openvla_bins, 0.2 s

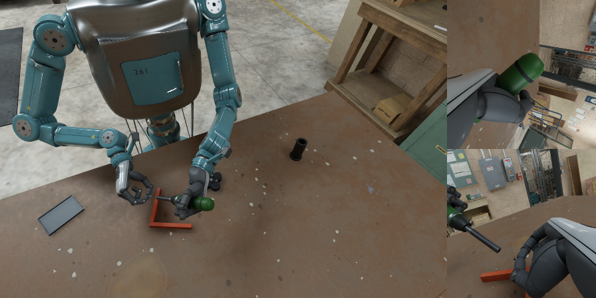R -220 149 709, 78 59 21, -31 66 -69, 0, tips 18 40 106, 20 52 108, 6 45 63. L -121 143 539, -61 25 -75, -13 -97 -22, 0, tips 35 -64 102, 20 -38 67, 5 -38 65. Base. Camera 744, 3 -61 -79

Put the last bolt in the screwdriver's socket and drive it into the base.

133 130 127 128 128 128 0 128 128 128 128 128 128 128 128 128 128 128 128 128 128 128 0 128 128 128 128 128 128 128 128 128 128 128 128
